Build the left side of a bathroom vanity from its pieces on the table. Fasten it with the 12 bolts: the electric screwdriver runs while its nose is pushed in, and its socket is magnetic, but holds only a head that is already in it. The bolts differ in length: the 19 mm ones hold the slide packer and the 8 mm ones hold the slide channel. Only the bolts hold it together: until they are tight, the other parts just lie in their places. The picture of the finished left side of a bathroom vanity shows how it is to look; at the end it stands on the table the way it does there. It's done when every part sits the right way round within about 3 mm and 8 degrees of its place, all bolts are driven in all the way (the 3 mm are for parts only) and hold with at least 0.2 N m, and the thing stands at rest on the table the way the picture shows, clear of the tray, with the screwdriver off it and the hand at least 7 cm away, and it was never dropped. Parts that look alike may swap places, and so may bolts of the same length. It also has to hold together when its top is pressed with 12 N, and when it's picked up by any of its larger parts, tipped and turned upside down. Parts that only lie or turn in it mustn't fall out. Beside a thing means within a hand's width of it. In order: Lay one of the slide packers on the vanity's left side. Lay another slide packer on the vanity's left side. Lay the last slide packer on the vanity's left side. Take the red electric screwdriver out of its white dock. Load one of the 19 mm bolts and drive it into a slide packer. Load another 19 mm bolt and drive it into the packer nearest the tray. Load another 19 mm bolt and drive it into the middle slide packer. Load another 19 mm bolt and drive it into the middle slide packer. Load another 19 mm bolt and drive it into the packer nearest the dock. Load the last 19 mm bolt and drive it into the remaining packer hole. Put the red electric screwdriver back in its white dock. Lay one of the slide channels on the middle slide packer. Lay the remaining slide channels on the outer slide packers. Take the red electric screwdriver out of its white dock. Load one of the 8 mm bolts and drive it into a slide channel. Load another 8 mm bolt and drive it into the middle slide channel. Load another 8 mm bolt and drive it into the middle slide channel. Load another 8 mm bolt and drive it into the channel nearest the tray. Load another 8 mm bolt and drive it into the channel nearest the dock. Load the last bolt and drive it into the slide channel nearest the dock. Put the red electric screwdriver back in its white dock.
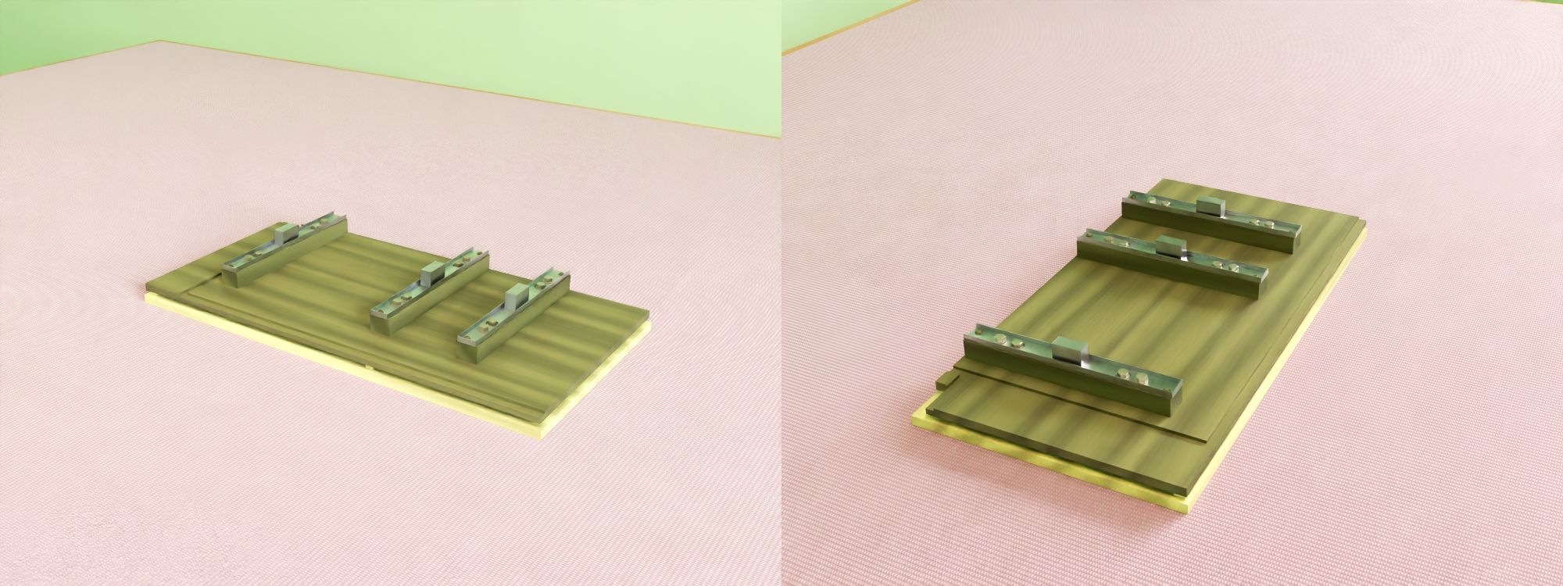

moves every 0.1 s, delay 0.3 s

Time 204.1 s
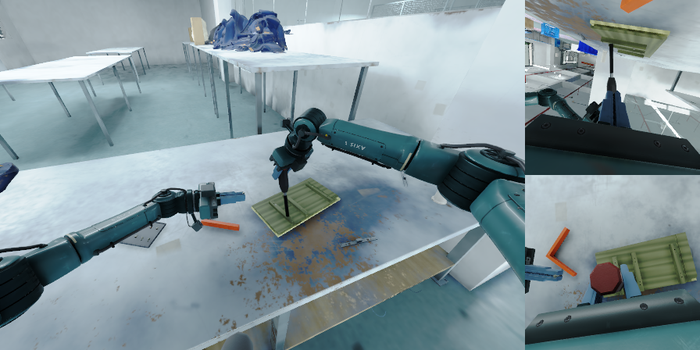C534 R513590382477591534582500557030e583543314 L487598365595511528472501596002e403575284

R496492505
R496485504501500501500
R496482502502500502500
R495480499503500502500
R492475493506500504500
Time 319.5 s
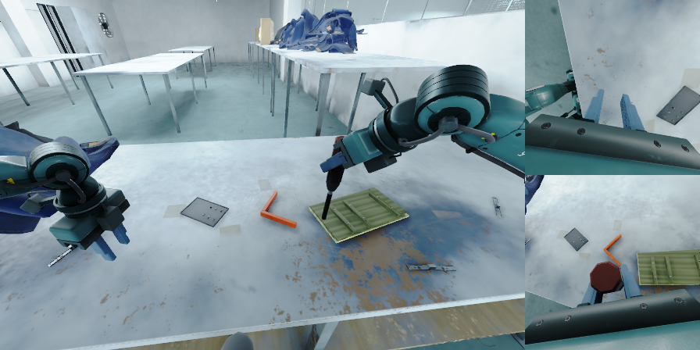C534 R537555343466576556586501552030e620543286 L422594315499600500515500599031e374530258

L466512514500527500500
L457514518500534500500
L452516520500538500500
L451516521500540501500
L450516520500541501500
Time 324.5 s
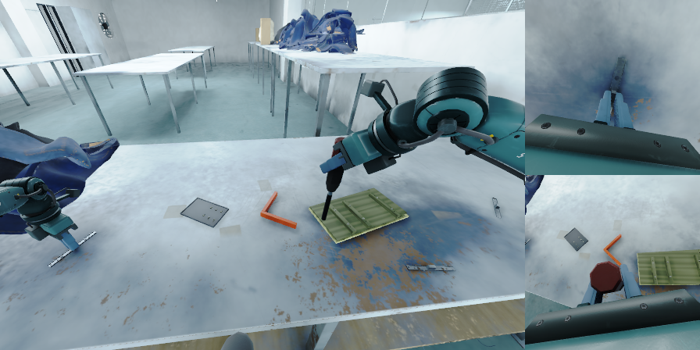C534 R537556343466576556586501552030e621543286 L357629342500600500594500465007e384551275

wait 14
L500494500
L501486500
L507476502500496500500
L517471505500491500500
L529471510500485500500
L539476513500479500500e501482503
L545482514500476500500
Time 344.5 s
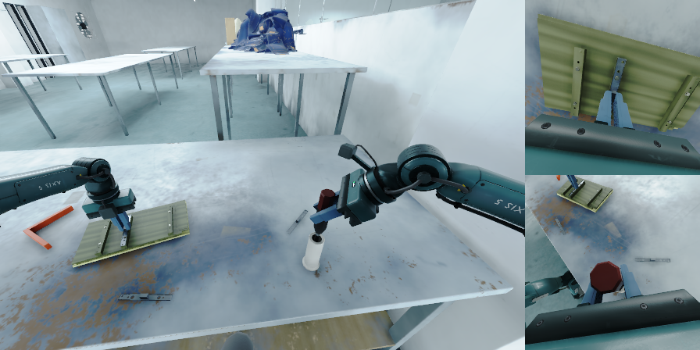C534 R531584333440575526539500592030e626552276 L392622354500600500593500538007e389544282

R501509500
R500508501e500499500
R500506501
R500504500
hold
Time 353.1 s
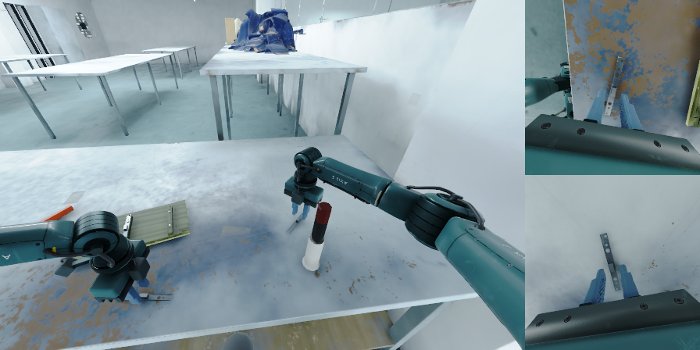C534 R533624369500600500579500439026e579564311 L429624306499600501500499600026e375539263

R499508499 L500507500
L500504500
hold
hold
R501500500500500500474 L500500500500499499474
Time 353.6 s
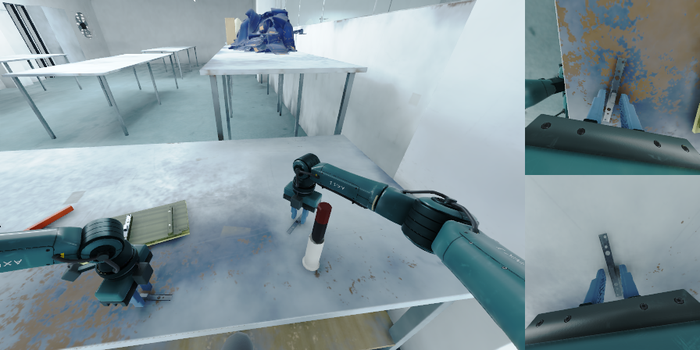C534 R532629369500600500579500439026e578566310 L429628306499600501500499600026e376541264

hold
R500501500 L499501500500500500500
hold
hold
hold
hold
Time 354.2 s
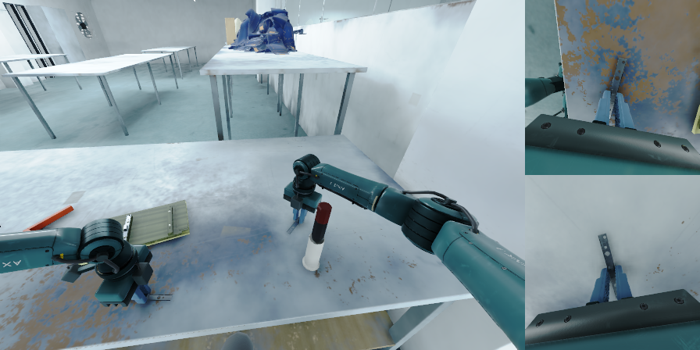C534 R532629369500600500579500439008e578567310 L429629307500600501499499600008e376541264

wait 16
R500499500 L500499500
R499492500 L500492501e501494501
R499481500 L502484503500501500500
R500466502 L508475510500506500500
R501457503 L514472518499512500500
R499449505 L522475529499518501500
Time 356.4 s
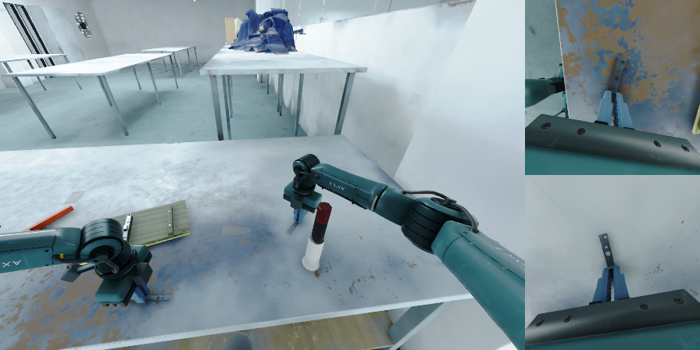C534 R532629369500600500579500439007e578566310 L429628306499600500500500600007e376541264

R499446505 L528483535499523501500
R498445507 L531488539500527500500e531492538
R498445508 L532490540500528500500
R498445508 L531490540500527501500
R500445506 L531491539500527500500
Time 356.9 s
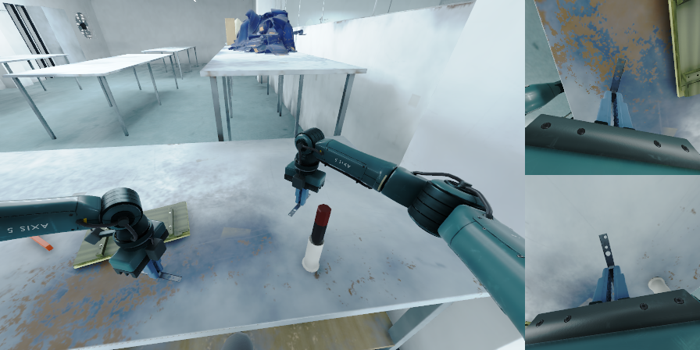C534 R532607371500600500579500439007e579557313 L437617318498600499524501597007e382537274

R503448497e501470501 L531491538500527500500
R508454484e516469496 L530491538500527500500
R513468469e534472489 L530491537500526501500
R517482457e545476482 L528492535500524501500
R519493450499501500500e547484477 L523493529500520500500
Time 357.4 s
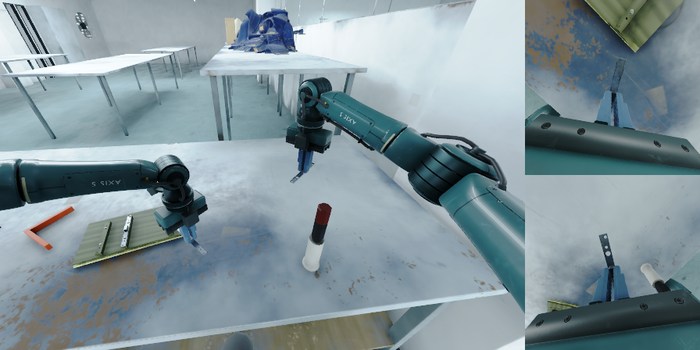C534 R532578373500600500579500439007e576542316 L453612338498600499567502574007e400535291

R520496449e544488475 L517494523500515500500
R520498447e541491473 L512496517501510500500
R520499446 L508498511501507500500
R520501446 L503500505
R520500447499501500500
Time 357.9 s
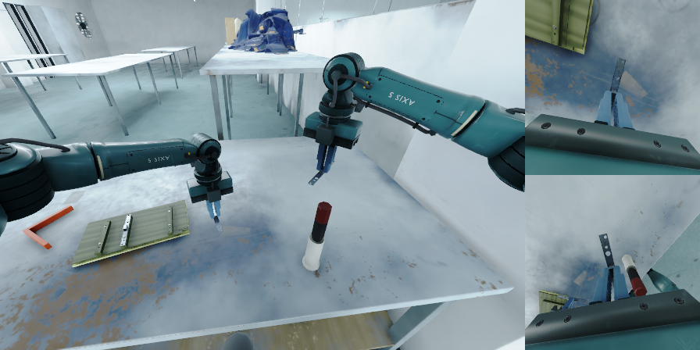C534 R540567352500600501579501438007e597530306 L466607355498600499590503543007e419536301

R519500447 L500500500
R519501446
R519503447
R518508449
R515519454499501500500
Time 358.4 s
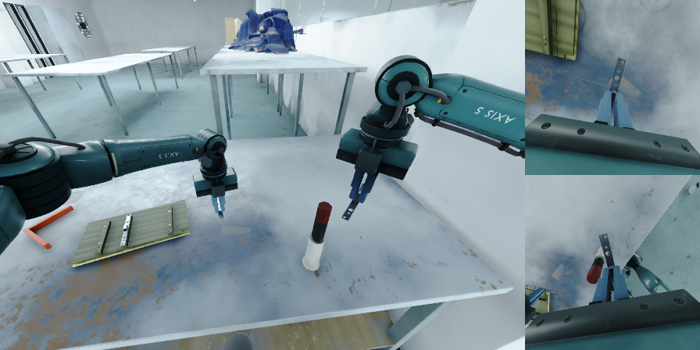C534 R551566324500600501578501438007e615530291 L468606358498600500593502537007e422537302

R511531463
R503543482e510511483
R495548499
R492543507
R493533508
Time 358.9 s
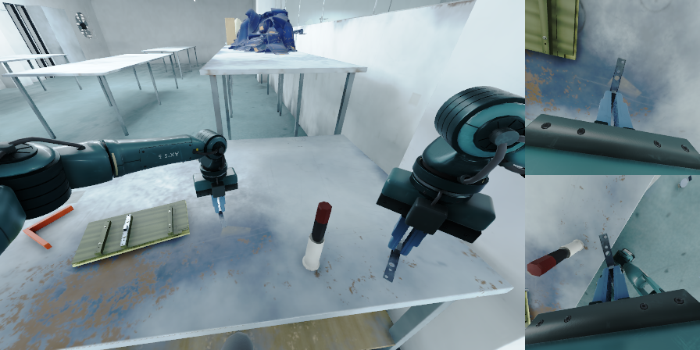C534 R559574300500600501578500437007e627535274 L468606358498600500593502537007e422537302

R496521506
R498514504
R499507502
R499503501
hold
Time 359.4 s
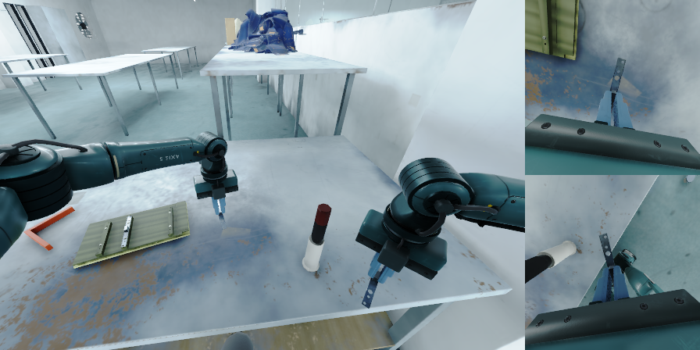C534 R557594302500600500578500437007e627541276 L468608358498600500593502537007e422537302

hold
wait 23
B500501500
B500503500
B500507500
B500511500
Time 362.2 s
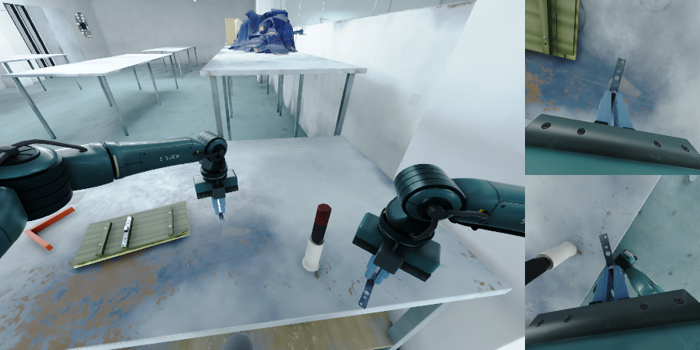C534 R557597302500600500578500437007e626542277 L468607358498600500593502537007e422537302

B500515500
B500518500
B500522500
B500525500
B500527500
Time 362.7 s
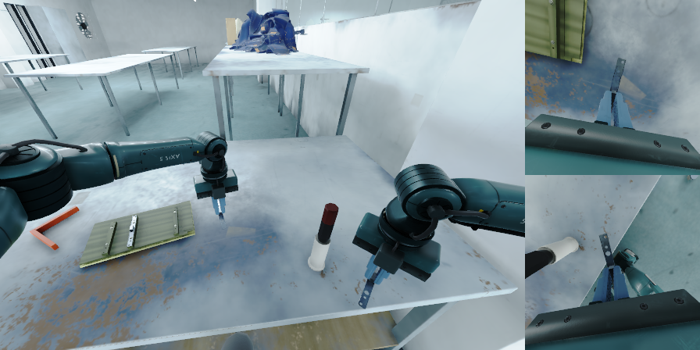C534 R557597302500600500578500437007e627542277 L468607358498600500593502537007e423537302

B500530500
B500532500
B500535500
B499537500
B499539500
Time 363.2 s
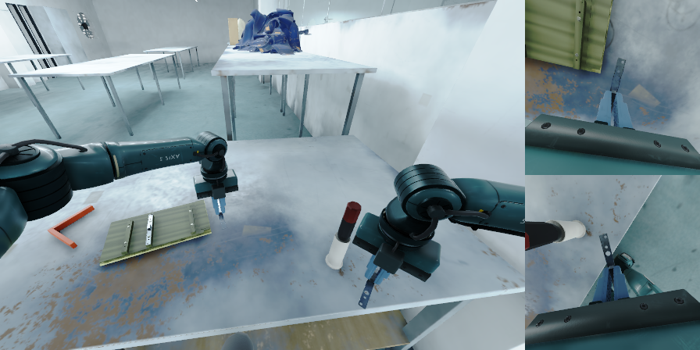C534 R556597302500600500578500437007e628542277 L468607358497600500593502537007e424537302

B500539500
B500539500
B500540500
B500541500
B500540500
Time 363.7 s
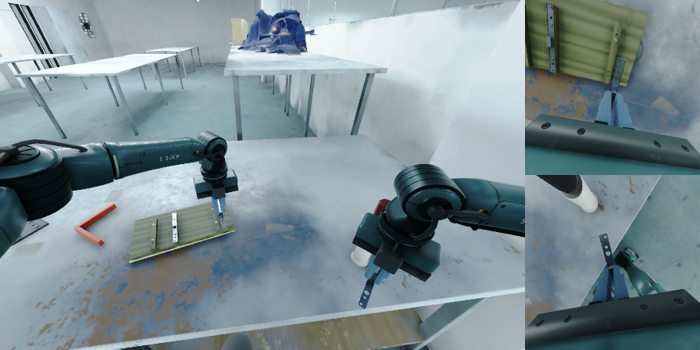C534 R557596302500600500578500437007e629542277 L468607358498600500593502537007e424537302

B500540500
B500539500
B500537500
B500535500
B500532500
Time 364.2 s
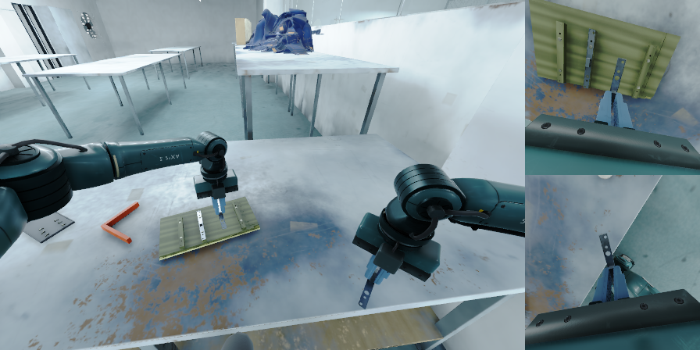C534 R557597302500600500578500437007e628542277 L468607358498600500593502537007e424537302

B500530500
B500528500
B500526500
B499522500
B499519500
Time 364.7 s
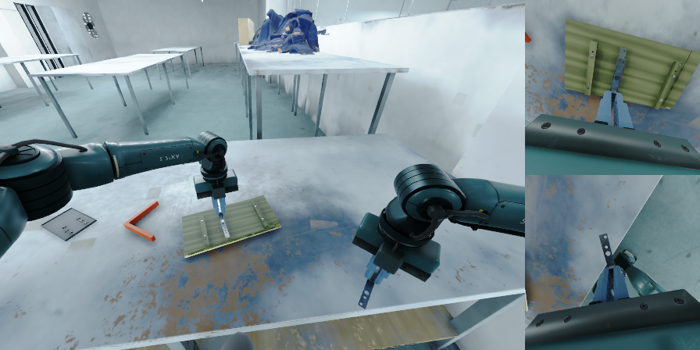C534 R557596302500600500578500437007e628542277 L468607358498600500593502537007e424537302

B500515500
B500512500
B500508500
hold
hold
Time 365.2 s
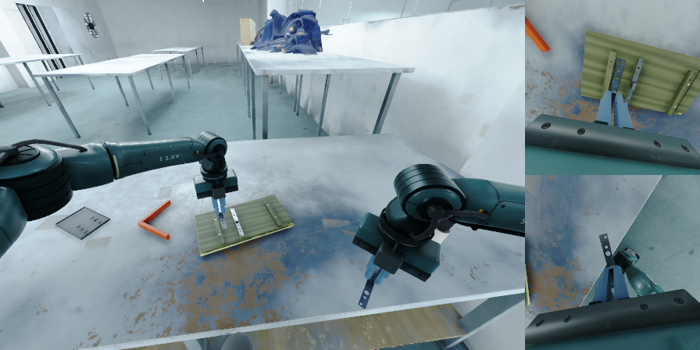C534 R557596302500600500578500437007e627542277 L468607358498600500593502537007e423537302

hold
hold
hold
hold
hold
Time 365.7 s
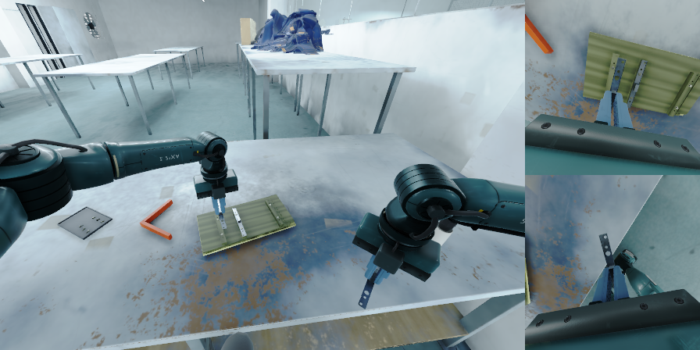C534 R557597302500600500578500437007e626542277 L468607358498600500593502537007e422537302

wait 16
R499500502500499500500 L500503500
R495502508500497500500 L498511500
R490504516500494500500 L497520500
R484506527500489500500 L496528500500499500500
R479508535500485500500 L496529500
R476509541500483500500 L497523500
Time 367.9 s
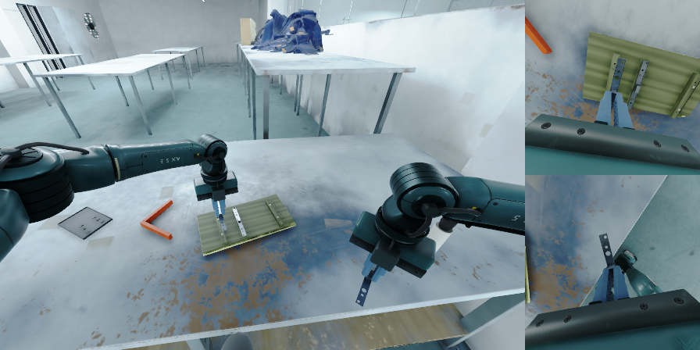C534 R555597305500600500579500439007e626542278 L467610358498600500593502537007e422538302

R474510545501482501500 L498515500
R474510545501482501500
R474510545501482500500e468502529
R473510545501482500500
R472510545501482501500 L500500500
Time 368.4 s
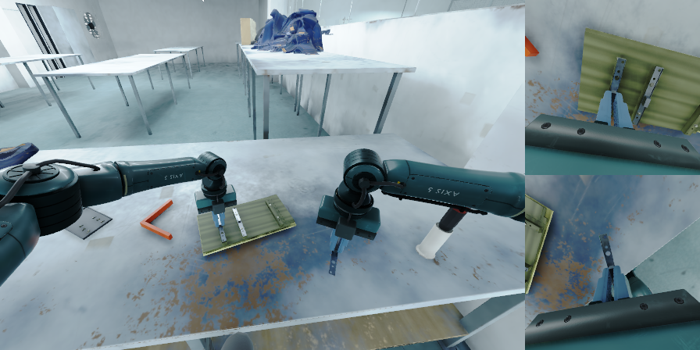C534 R543602324500600500593500464007e614545294 L466622358498600500593502538007e423545302

R472512544501482501500
R473511544501482500500
R474510544501481500500
R474509544501481501500
R475510543501482501500
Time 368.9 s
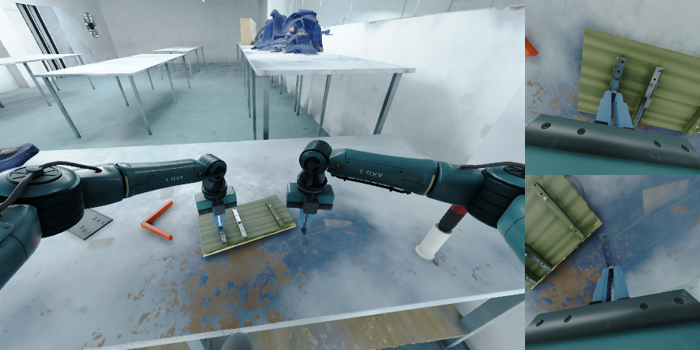C534 R529608348500600500600500496007e595548308 L466623358497600500593502538007e423546302

R476511541501483500500
R479511536501486500500
R482512529501489500500
R488514519502492500500
R493516511501495500500
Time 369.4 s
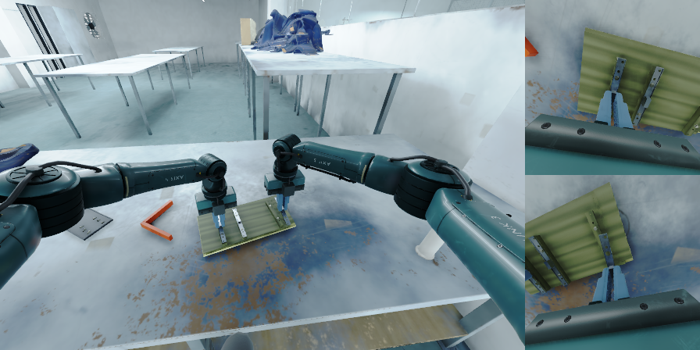C534 R516614369500600499596501527007e571551316 L466623358497600500593502538007e423545302

R498515505
R500512501
R500508500
R500505500
hold
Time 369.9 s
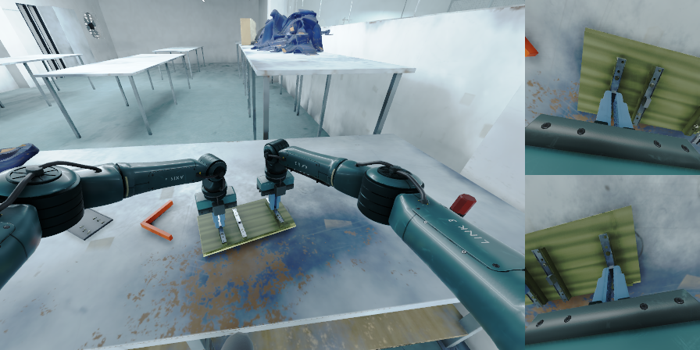C534 R511621376500600500593500537007e555554316 L466623358498600500593502538007e423545302

hold
R500500500
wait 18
R500501501 L500501500
R500502501 L499502500
R500503500 L499504500
R500503500
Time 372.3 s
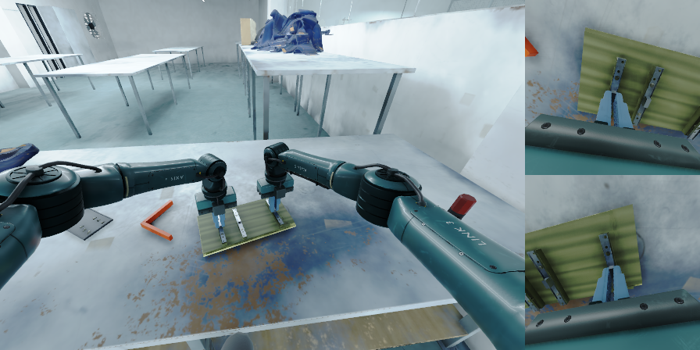C534 R511623376499600500593500537007e555555316 L466623358498600500593502538007e423546302

R500503500 L500503500
R499503500 L500503501
hold
L500502500500500500500
L500502500
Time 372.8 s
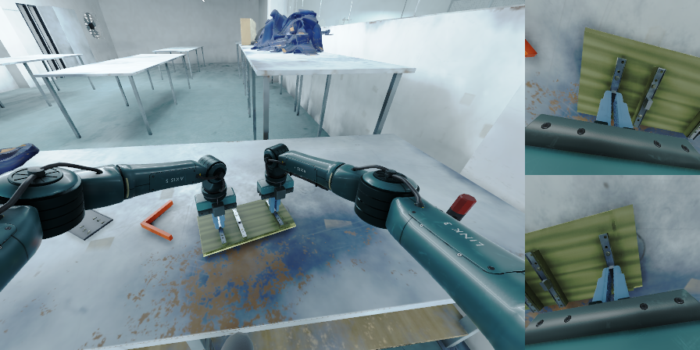C534 R511624377499600500593500537007e554556316 L466624358498600500593502538007e423546302

R500501500500500500500
hold
hold
hold
hold
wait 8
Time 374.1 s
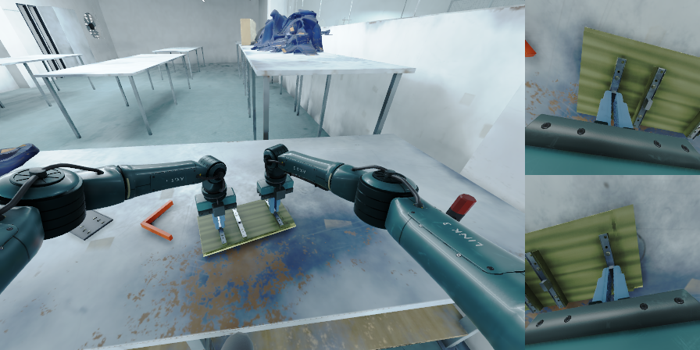C534 R511625377500600500593500537007e554556316 L466624358498600500593502538007e423547302

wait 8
R500501500500500500514 L500502500500500500514
R500501500500500500511 L500502500500500500511
hold
R500500500
hold
hold
R500498500 L500498500
R500492501 L500492500
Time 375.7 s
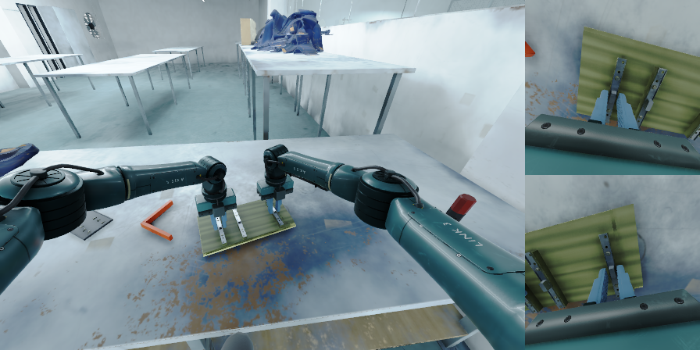C534 R511625377500600500593500537018e554556316 L466625358498600500593502538018e423547302

R500485501 L500486500
R499480500 L500480500
R499479499500500500512 L500478500500500500512
R500482500 L500482501
R501488500 L500488500
R500495500 L500494500
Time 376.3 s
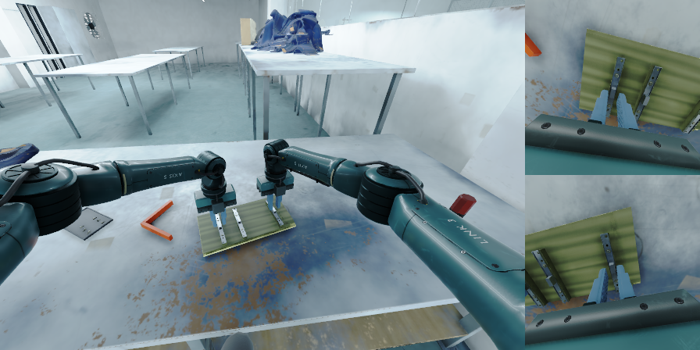C534 R511620377500600500593500537018e555554317 L466619358498600500593502538018e422544302

hold
hold
hold
hold
hold
